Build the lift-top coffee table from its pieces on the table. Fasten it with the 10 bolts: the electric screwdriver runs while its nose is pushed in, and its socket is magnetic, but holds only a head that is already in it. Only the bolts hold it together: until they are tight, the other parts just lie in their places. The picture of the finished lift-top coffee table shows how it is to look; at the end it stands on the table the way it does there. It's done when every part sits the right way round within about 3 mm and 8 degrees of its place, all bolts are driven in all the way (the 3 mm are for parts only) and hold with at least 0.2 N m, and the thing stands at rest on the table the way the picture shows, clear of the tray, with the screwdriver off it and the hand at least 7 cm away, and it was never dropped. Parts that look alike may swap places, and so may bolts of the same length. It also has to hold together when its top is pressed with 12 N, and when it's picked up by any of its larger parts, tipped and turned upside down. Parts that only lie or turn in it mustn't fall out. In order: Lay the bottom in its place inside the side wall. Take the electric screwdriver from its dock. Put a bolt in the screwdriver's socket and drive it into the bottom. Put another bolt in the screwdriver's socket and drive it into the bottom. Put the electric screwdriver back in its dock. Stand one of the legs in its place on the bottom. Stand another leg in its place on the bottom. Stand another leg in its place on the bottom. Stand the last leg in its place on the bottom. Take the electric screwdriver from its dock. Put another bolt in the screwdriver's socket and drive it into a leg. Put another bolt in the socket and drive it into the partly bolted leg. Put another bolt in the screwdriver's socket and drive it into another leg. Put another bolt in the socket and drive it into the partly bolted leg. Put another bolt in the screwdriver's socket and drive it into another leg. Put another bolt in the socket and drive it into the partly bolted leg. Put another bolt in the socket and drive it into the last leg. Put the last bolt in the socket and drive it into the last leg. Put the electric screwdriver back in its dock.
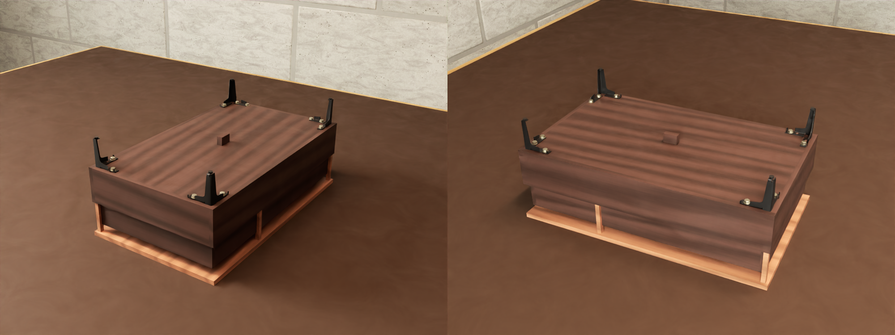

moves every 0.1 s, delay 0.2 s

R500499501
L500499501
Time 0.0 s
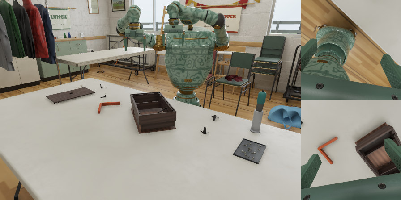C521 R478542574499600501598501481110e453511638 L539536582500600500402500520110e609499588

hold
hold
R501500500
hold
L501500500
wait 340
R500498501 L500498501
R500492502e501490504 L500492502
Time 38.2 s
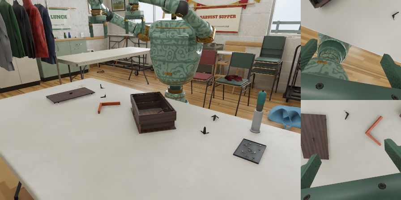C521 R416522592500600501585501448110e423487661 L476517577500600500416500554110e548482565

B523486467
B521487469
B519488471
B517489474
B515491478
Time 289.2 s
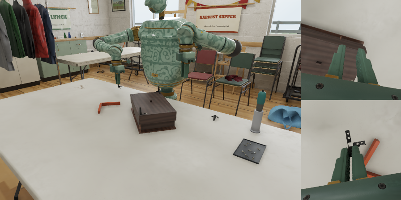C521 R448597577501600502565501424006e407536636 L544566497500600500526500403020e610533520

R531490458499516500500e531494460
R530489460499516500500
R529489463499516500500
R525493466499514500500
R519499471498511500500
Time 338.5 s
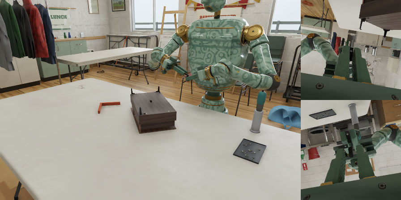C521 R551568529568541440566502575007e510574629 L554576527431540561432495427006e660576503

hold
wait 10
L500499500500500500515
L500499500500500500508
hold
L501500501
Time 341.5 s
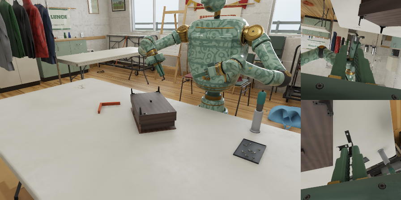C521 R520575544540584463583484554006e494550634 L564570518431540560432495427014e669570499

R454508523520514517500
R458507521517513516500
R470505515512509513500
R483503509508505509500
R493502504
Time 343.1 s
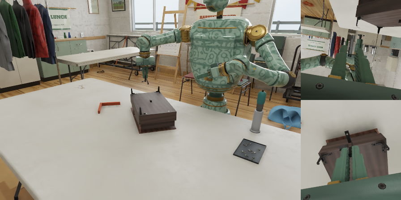C521 R494581553499600500598501521006e492536627 L567570512431540560432495427014e672570494

B521550500
B523555499
B524558499
B525560500
B526560500
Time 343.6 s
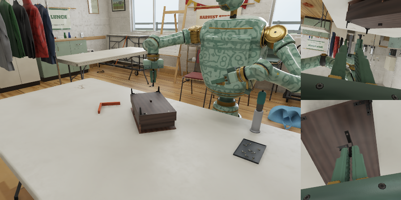C521 R507582527499600500598501520006e504536603 L580570485431540561432495427014e683570469

B525559500
B524557500
B523554500
B520549500
B517542500
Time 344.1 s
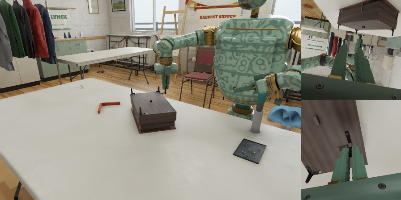C521 R522581495499600500598501520006e519536571 L595570454431540561432495427014e698570437

B515535500
B512527500
B508519500
B504510500
hold
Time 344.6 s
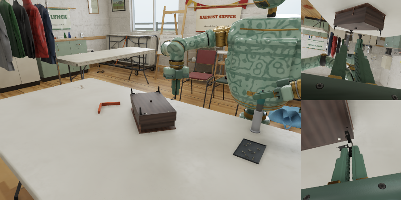C521 R531582476499600501598501520006e529536550 L604570434431540561432495427014e708570416

hold
hold
hold
hold
hold
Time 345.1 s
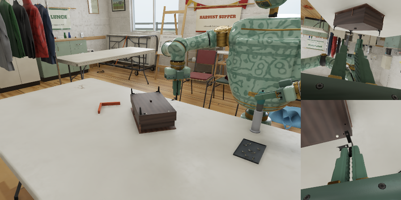C521 R531582475499600500598501520006e530536548 L604570433431540561432495427014e710570414

hold
hold
hold
hold
hold
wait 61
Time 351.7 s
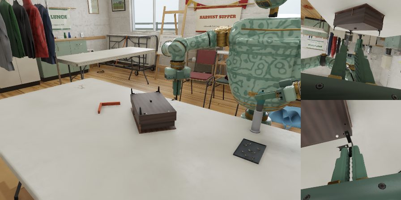C521 R531582475499600500598501520006e530536548 L604570433431540561432495427014e710570414

hold
R499504501
R497510502
R496518504
R496525505
R497524504
R499518502
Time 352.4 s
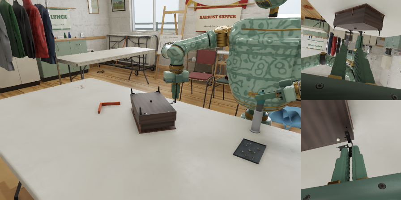C521 R530588476499600501598501520006e530538549 L604570433431540561432495427014e710570414

R501511500
R501506500
hold
hold
hold
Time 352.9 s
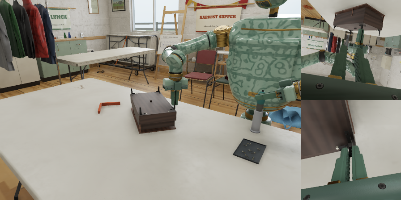C521 R530595477499600500598501520006e532543550 L604570433431540561432495427014e710570414

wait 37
R501500500500501501500
R502501499500505504500
R502502499500506504500
R501502500
R500502500500501500500
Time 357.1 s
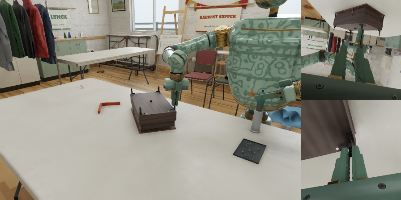C521 R530596476495600501599504516006e532543550 L604570433431540561432495427014e710570414

R500502500
R500502500
R500502500
hold
R500501500
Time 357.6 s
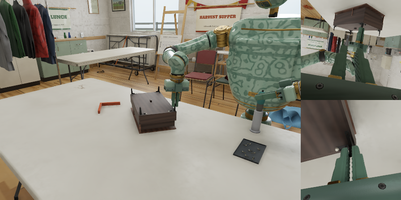C521 R530597476495600501599505514006e532544549 L604570433431540561432495427014e710570414

R499501499
hold
hold
hold
hold
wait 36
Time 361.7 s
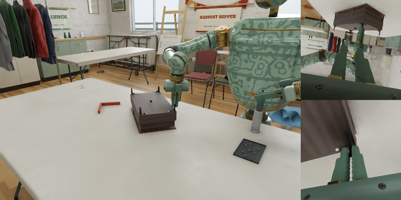C521 R530597476495600501599505514006e532544549 L604570433431540561432495427014e710570414

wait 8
R499501499
hold
R499501498
hold
R499501499
hold
hold
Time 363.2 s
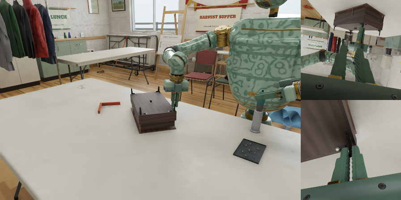C521 R530597476495600501599504514006e532544548 L605570433431540561432495427014e710570414

hold
hold
hold
hold
hold
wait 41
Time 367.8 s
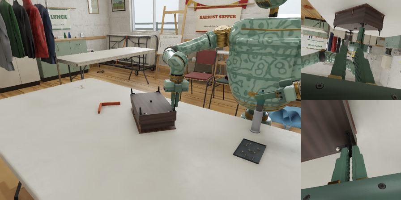C521 R529597476495600501599505514006e532544549 L604570433431540561432495427014e710570414

hold
hold
hold
hold
hold
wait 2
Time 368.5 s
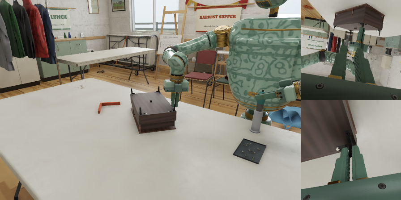C521 R529597476495600501599505514006e532544549 L604570433431540561432495427014e710570414

hold
hold
hold
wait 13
R500501499500500500514
hold
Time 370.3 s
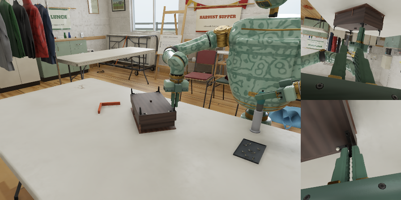C521 R529597476495600501599505514006e532544549 L604570433431540561432495427014e710570414

hold
hold
R501497501
R501495500
R502490500
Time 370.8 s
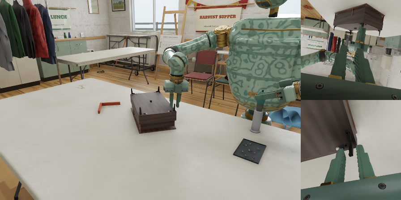C521 R529597475495600501599505514020e532544548 L604570433431540561432495427014e710570414

R503483500500499501500
R508477500500496500538
R518477500500491500500
R529480499500486500500
R540484498501480500500
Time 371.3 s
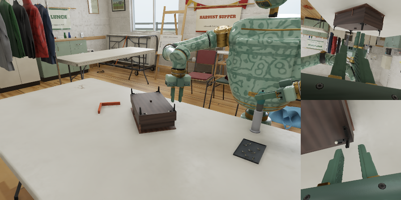C521 R532589475495600501598505518041e531540548 L604570433431540561432495427014e710570414

R548487497501476499500
R550488497501475499500
R551489498501475499500
R552489497501475499500e506500473
R552490496501474499500
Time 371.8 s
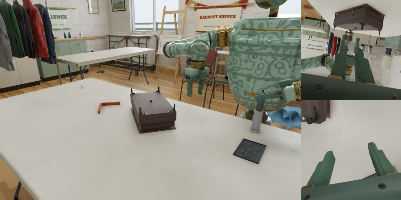C521 R556581473495600499583505556058e531537542 L604570433431540561432495427014e710570414

R550490496501474499500
R549491497501475499500
R550492498500475499500
R551492498500475499500e518499463
R549491497501475499500
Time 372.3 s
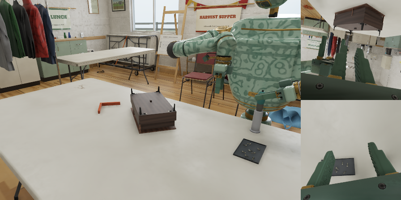C521 R581576471496600499551503586058e535535525 L604570433431540561432495427014e710570414

R549490496501475499500
R549490496501475499500e529498463
R549491497500475499500
R549493498500476499500
R545495499500478499500
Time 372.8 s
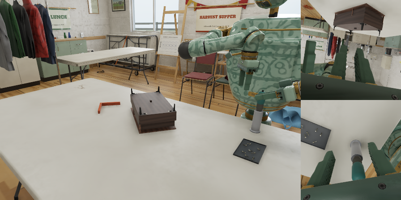C521 R611571469498600499501501600058e547533504 L604570433431540561432495427014e710570414

R537499498501482499500e529506478
R526503499500487499500
R513505499500493499500
R505505500
hold
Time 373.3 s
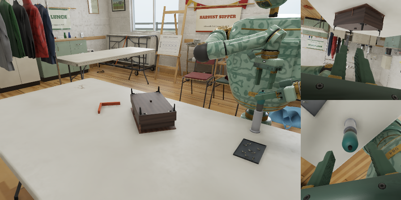C521 R630571467499600499467501595058e563534490 L604570433431540561432495427014e710570414

R500500500499500500500
hold
hold
hold
hold
hold
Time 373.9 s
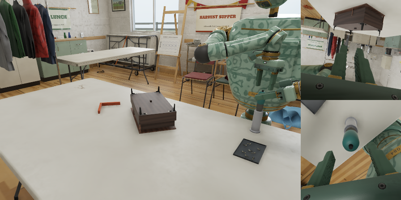C521 R631572467499600499467501594058e564535489 L604570433431540561432495427014e710570414

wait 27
R500503501
R500507501
R500514501
R500522502
R500528502e503530508
R500531502
R500529501
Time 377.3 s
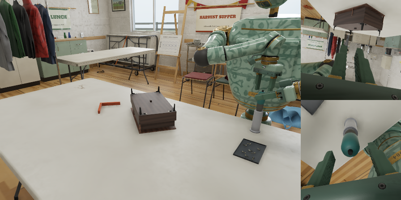C521 R631576467499600499467501594058e564541491 L604570433431540561432495427014e710570414

R500524501
R500517501
R500510500e503512506
R500504500
R500501500
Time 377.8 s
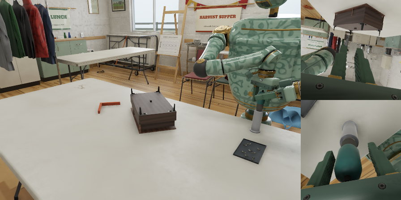C521 R631592468499600499467501594058e566555496 L604570433431540561432495427014e710570414

hold
R500499500500500500460
R500499500500500500460
R500500500500500500460
R500500502
